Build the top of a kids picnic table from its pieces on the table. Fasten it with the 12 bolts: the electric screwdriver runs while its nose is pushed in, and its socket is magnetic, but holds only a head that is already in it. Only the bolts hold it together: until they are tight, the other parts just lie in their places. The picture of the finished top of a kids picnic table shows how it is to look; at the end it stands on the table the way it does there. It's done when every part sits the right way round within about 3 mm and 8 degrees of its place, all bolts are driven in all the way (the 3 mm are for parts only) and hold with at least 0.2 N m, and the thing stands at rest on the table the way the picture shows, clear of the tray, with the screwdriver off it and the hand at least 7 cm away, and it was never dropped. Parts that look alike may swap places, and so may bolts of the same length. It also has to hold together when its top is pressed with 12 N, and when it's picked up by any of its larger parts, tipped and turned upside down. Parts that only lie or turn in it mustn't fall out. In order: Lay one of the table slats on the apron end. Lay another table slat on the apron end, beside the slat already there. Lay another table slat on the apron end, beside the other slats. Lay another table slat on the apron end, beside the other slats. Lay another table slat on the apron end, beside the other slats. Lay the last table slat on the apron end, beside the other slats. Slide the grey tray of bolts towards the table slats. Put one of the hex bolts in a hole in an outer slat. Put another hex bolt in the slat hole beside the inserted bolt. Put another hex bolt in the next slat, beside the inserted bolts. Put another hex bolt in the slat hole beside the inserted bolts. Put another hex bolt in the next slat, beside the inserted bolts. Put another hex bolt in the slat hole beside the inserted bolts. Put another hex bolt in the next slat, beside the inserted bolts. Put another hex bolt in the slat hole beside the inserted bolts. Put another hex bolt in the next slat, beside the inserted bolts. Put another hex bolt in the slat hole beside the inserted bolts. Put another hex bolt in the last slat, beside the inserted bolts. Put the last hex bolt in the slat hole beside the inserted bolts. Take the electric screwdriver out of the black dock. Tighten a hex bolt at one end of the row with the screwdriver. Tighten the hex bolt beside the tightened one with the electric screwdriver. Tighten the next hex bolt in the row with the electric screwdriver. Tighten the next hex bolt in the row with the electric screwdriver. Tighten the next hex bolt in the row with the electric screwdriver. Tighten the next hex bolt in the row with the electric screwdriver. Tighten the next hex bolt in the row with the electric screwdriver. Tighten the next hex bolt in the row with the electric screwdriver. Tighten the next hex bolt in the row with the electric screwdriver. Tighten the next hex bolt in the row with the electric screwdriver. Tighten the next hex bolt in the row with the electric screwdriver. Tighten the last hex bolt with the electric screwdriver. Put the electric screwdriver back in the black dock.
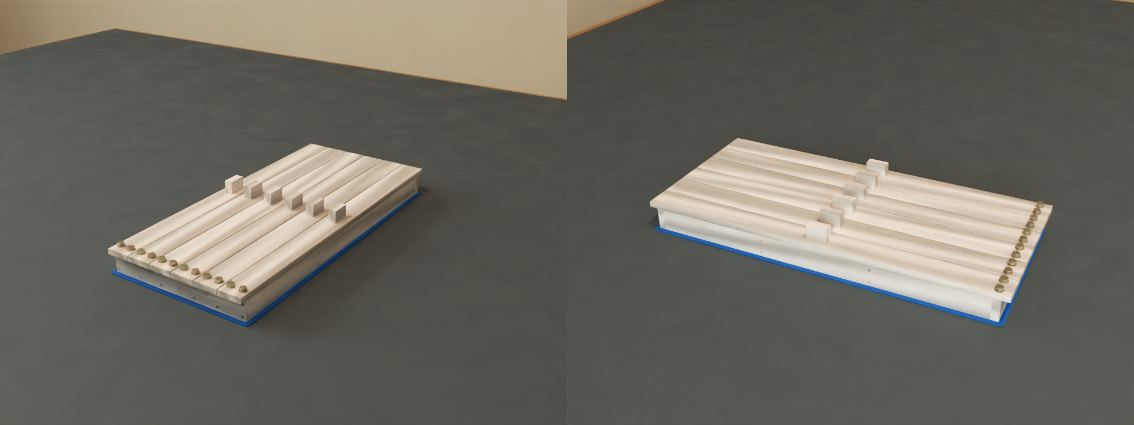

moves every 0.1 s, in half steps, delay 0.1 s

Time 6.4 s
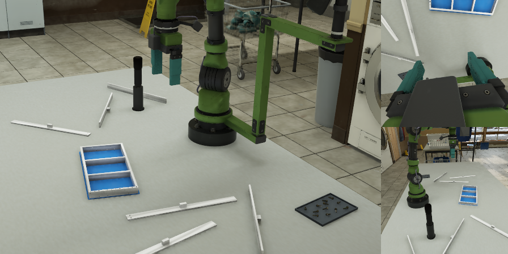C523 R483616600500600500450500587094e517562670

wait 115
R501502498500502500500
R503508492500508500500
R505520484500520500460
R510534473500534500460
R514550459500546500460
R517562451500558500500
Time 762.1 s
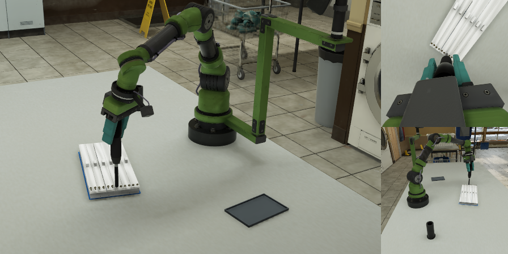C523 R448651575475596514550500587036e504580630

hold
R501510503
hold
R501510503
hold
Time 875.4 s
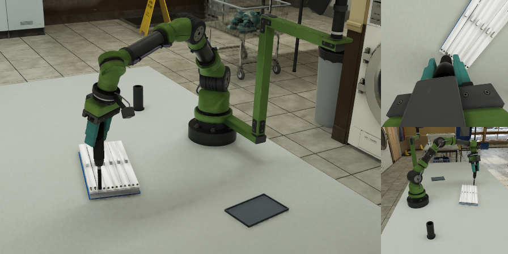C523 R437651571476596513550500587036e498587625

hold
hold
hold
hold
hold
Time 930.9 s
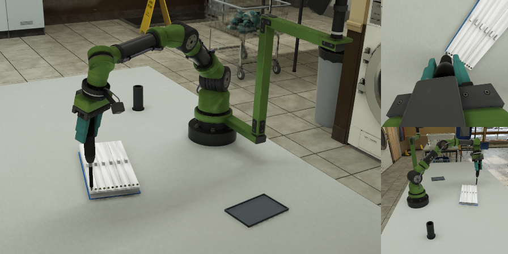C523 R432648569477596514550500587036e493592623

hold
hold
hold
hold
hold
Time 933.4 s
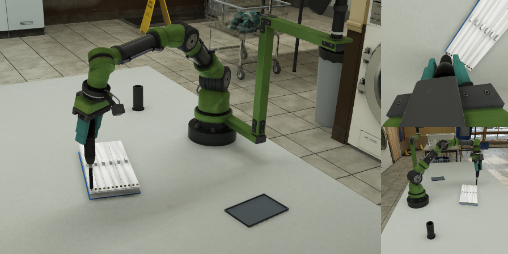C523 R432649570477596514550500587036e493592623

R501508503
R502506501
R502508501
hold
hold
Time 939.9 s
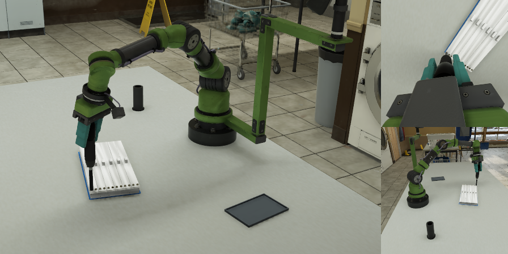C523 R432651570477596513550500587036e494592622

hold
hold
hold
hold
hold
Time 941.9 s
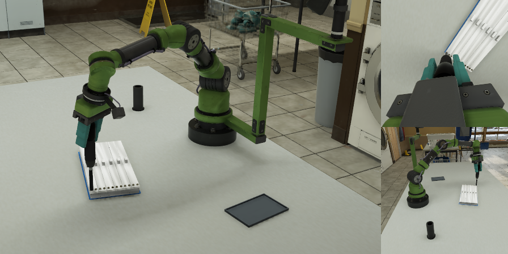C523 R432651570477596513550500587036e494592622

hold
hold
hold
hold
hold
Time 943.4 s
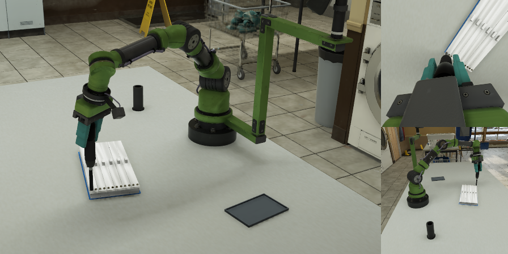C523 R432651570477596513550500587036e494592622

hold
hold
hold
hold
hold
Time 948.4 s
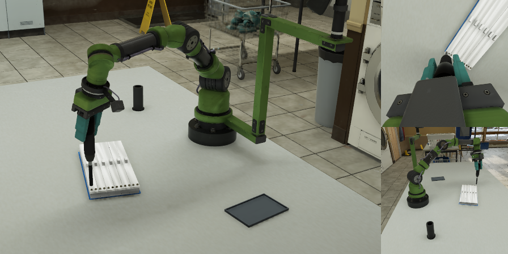C523 R432647570478597514550499587036e494592622

hold
hold
hold
hold
hold
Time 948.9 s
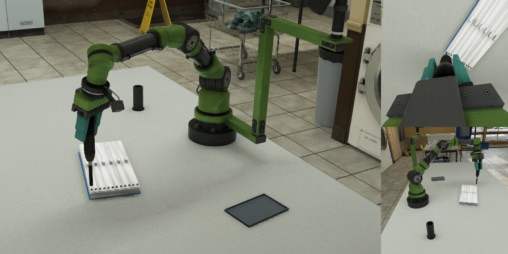C523 R432647570478597514550499587036e494592622

hold
hold
hold
hold
hold
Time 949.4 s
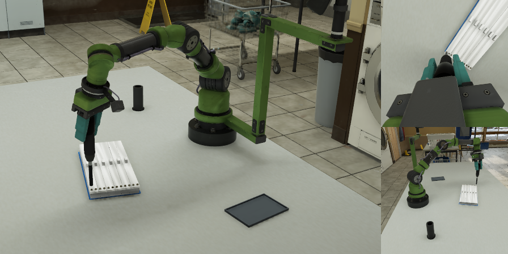C523 R432647570478597514550499587036e494592622

hold
hold
hold
hold
hold
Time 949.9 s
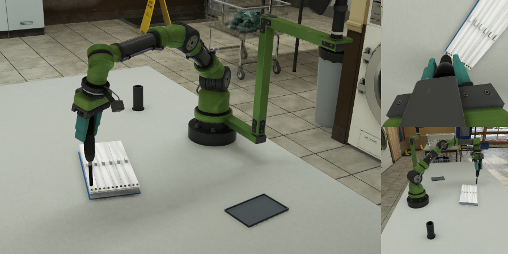C523 R432647570478597514550499587036e494592622

hold
hold
hold
hold
hold
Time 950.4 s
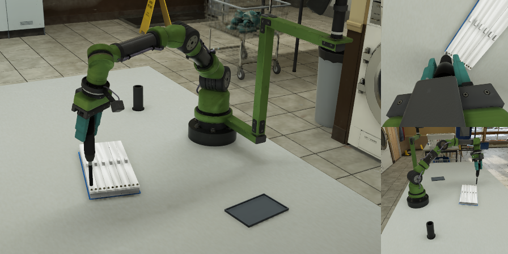C523 R432647570478597514550499587036e494592622

hold
hold
hold
hold
hold
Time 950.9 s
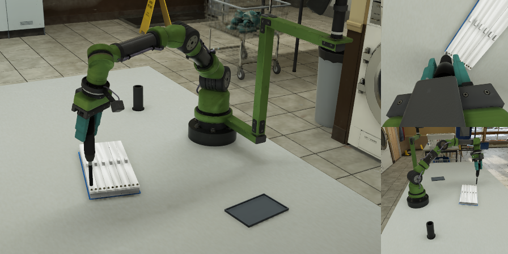C523 R432647570478597514550499587036e494592622

hold
hold
hold
hold
hold
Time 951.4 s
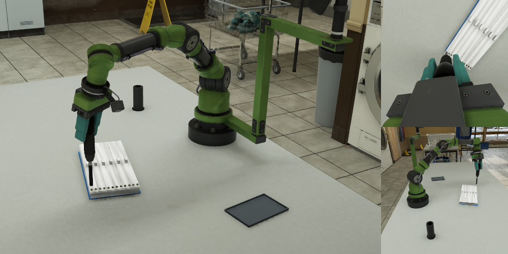C523 R432647570478597514550499587036e494592622

hold
hold
hold
hold
hold
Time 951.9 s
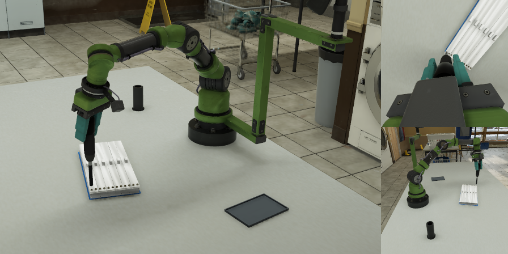C523 R432647570478597514550499587036e494592622

hold
hold
hold
hold
hold
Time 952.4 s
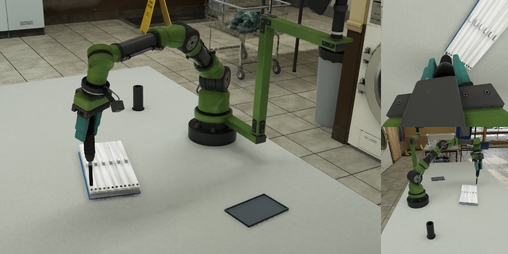C523 R432647570478597514550499587036e494592622

hold
hold
hold
hold
hold
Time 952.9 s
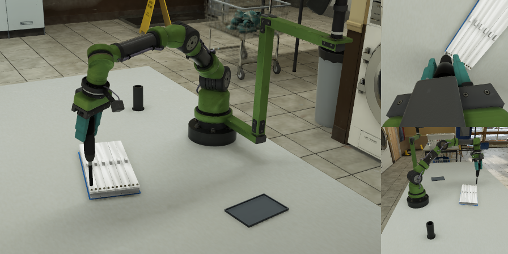C523 R432647570478597514550499587036e494592622

hold
hold
hold
hold
hold
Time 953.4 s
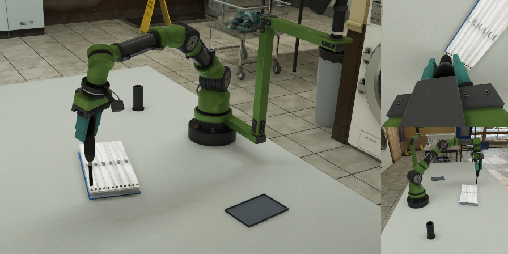C523 R432647570478597514550499587036e494592622

hold
hold
hold
hold
hold
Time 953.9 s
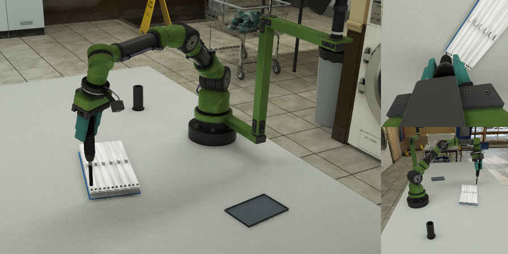C523 R432647570478597514550499587036e494592622

hold
hold
hold
hold
hold
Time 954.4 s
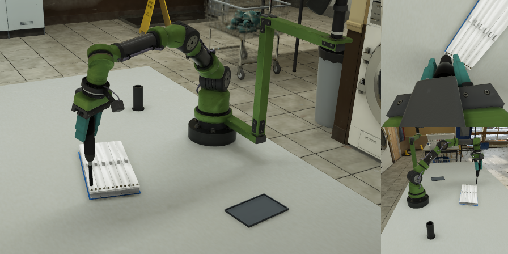C523 R432647570478597514550499587036e494592622

hold
hold
hold
hold
hold
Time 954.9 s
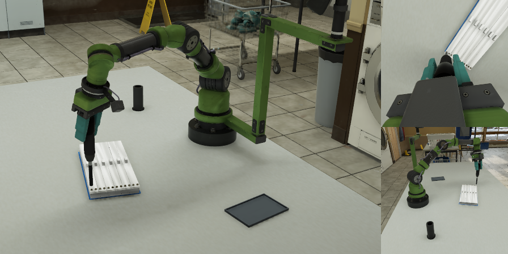C523 R432647570478597514550499587036e494592622

hold
hold
hold
hold
hold
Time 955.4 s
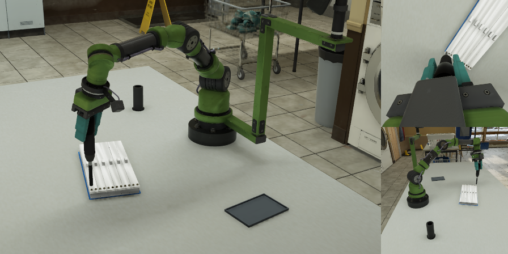C523 R432647570478597514550499587036e494592622

hold
hold
hold
hold
hold
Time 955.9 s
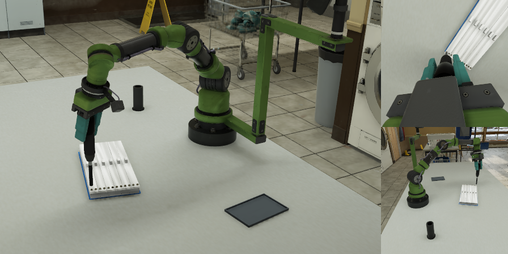C523 R432647570478597514550499587036e494592622

hold
hold
hold
hold
hold
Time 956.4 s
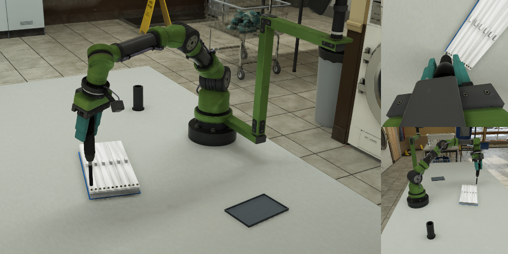C523 R432647570478597514550499587036e494592622

hold
hold
hold
hold
hold
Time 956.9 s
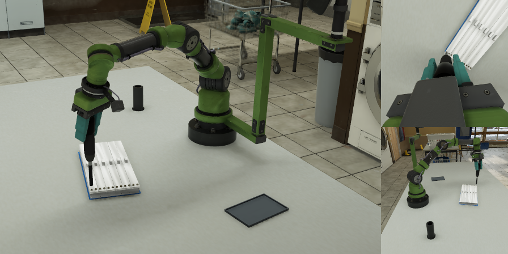C523 R432647570478597514550499587036e494592622

hold
hold
hold
hold
hold
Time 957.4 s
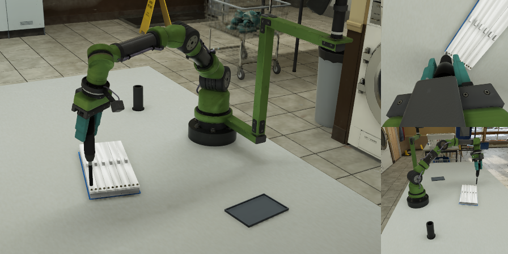C523 R432647570478597514550499587036e494592622

hold
hold
hold
hold
hold
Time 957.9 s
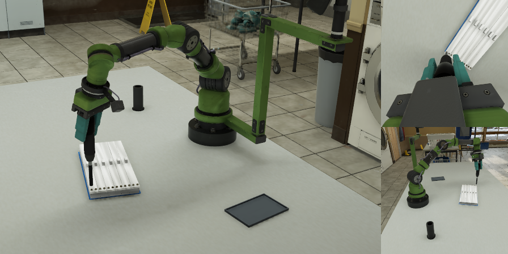C523 R432647570478597514550499587036e494592622

hold
hold
hold
hold
hold
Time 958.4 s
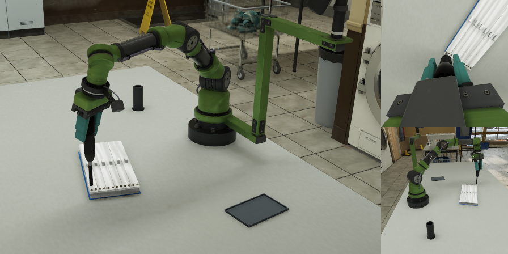C523 R432647570478597514550499587036e494592622

hold
hold
hold
hold
hold
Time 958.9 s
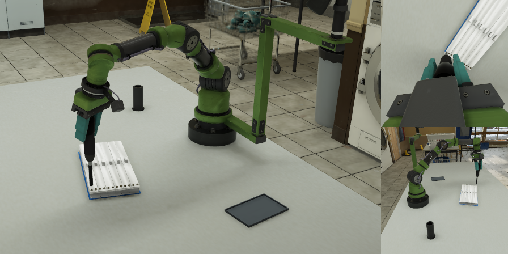C523 R432647570478597514550499587036e494592622

hold
hold
hold
hold
hold
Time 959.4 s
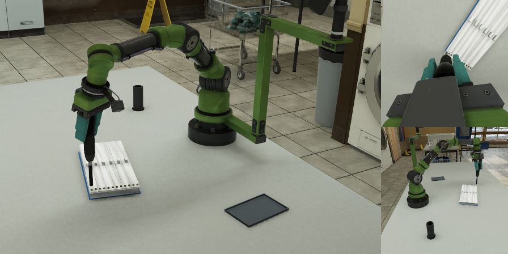C523 R432647570478597514550499587036e494592622

hold
hold
hold
hold
hold
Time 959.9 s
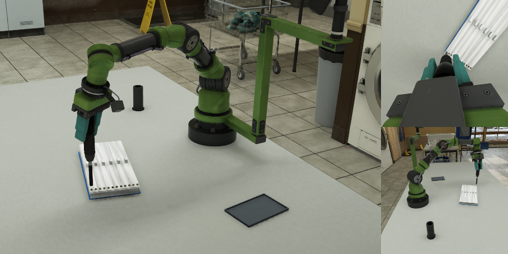C523 R432647570478597514550499587036e494592622

hold
hold
hold
hold
hold
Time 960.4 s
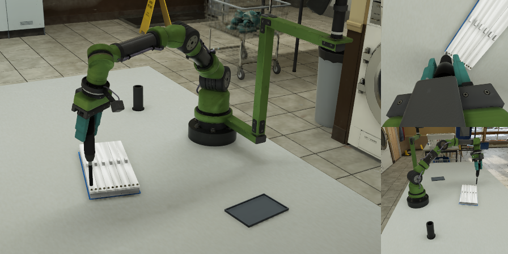C523 R432647570478597514550499587036e494592622

hold
hold
hold
hold
R501496498
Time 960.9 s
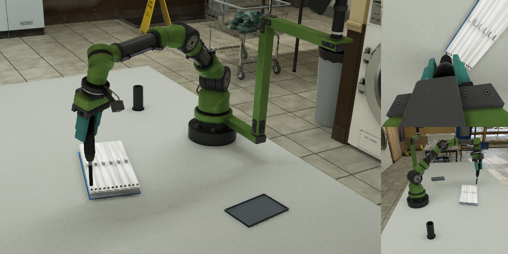C523 R432647570478597514550499587036e494592622

R501488498
R499478502
R498464506500502500500
R498454518500508500500
R498452537500518500500
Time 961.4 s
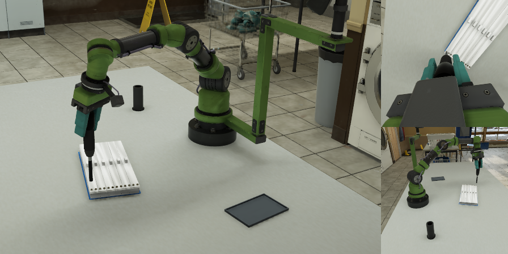C523 R432641570478597514551499586036e493591623

R496460559500528500500
R493470581500538500500
R493476596500544500500
R492480602500546500500
R492484602500548500500
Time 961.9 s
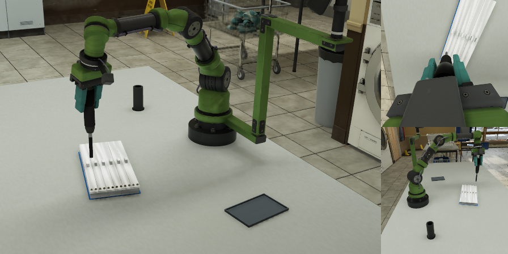C523 R430632591483597520576500565036e497580634

R495486601501550498500
R499486602501548498500
R503486604502548501500
R504486602502548501500
R506488601500548500500
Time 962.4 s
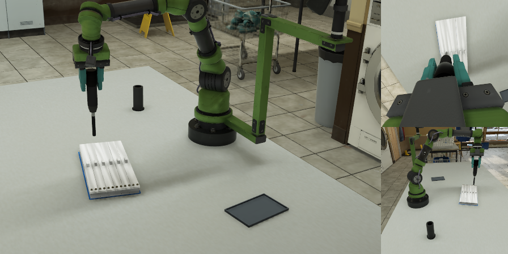C523 R429628619494596526597500523036e500572645

R508490602500546500500
R508490602500546500500
R509490601501546498500
R514490601501546498500
R516492601500546500500
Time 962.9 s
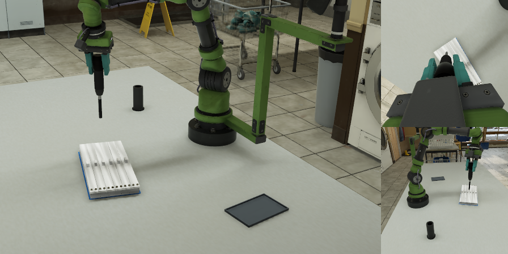C523 R431626648506596526598499479036e503567656

R519494600500544500500
R521494601500544500500
R522496599500544500500
R521496597503544499500
R520496596503544499500
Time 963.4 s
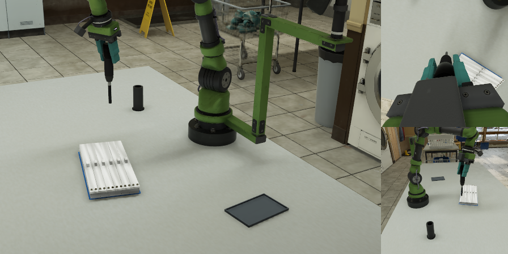C523 R436625673515597521582499443036e505564664

R520496596500544500500
R524498596500542500500
R528498594500542500500
R528500594500542500500
R530500595502540501500
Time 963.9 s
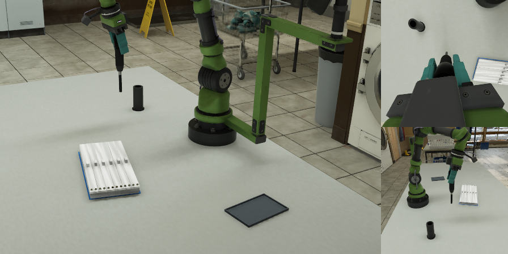C523 R443625703523597512548499412036e502564670

R530500598502540501500
R530500595500540500500
R530502590501538498500
R526508581503534499500
R521520563502528501500
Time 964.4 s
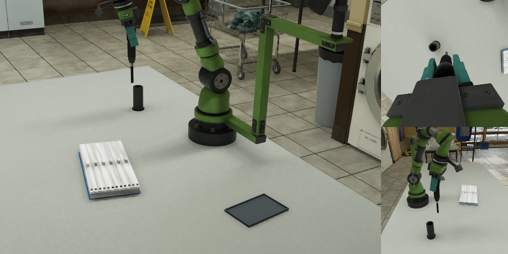C523 R451626729527596502511499401036e490568673

R514532545500520500500
R505544525500510500500
R501554510
R501558503
R500558500
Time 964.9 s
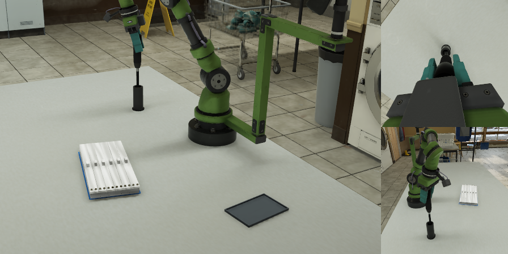C523 R454638737526596499499500400036e483571675

R500558500500502500500
R500556500
R502548501
R502538501
R500526500
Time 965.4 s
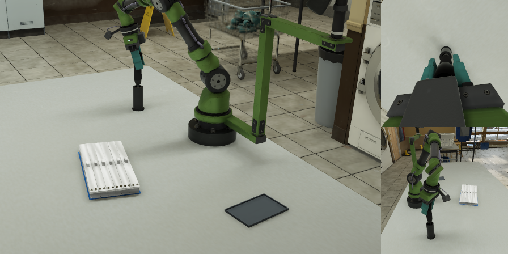C523 R454652738526596499498500400036e478574675

R500514500
hold
hold
hold
hold
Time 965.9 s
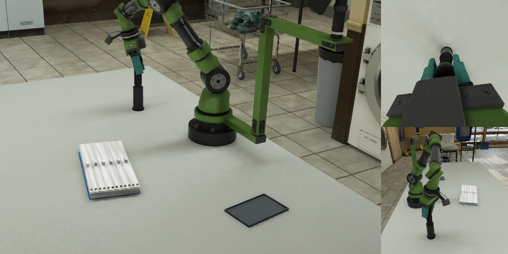C523 R454656738526597500498500400036e477575675

R501504498500498500520
hold
R501502498498500499500
hold
R500502500
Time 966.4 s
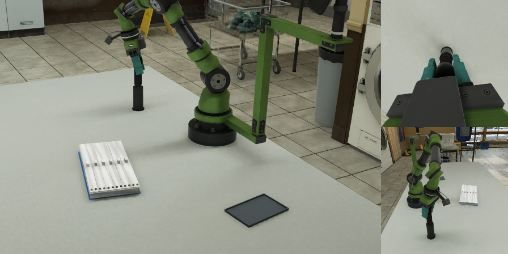C523 R454656738526597499498500400050e477575675

hold
R498500499
R493498500
R483496501
R473494502
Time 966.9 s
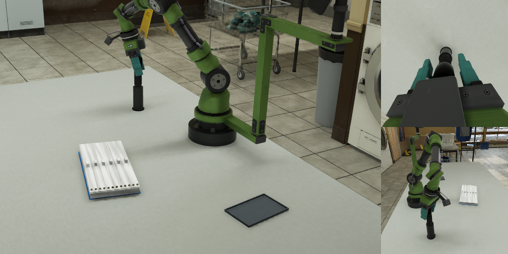C523 R453656738526596499498500400056e476576675

R461490501
R451490502
R447490502
R452490500
R461492501
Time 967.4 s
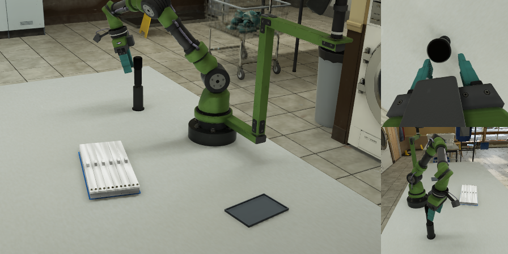C523 R441653738527596499498500400056e470581677

R474496500
R484498499
hold
hold
R500500500
